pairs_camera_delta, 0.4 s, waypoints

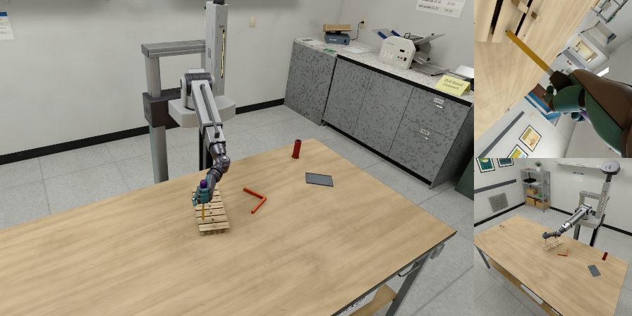R -194 172 1333, -89 29 -36, 46 67 -58, 0, tips 36 65 102, 19 31 74, 5 29 74, -8 26 68, -20 28 67. Base. Camera 1815, 6 -83 -55

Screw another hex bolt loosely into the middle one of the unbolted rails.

position x=+0 y=+3 z=+2 rotation rx=+0.0 ry=-0.1 rz=+0.1 thumb thumb_x=-3 thumb_y=+2 thumb_z=-1 index index_x=+1 index_y=-1 index_z=-4 middle middle_x=+0 middle_y=+0 middle_z=+0 ring ring_x=+0 ring_y=+0 ring_z=-4 little little_x=+1 little_y=+1 little_z=-14
